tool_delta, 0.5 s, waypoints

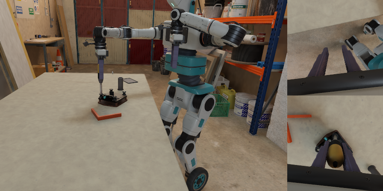R -249 317 1264, -1 100 0, -32 0 95, 34. L 172 213 1154, 0 100 0, -3 0 100, 40. Base. Camera 491, 1 32 95, 100 -4 0

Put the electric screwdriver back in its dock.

R497503475500500500490 L501500500 B500500500
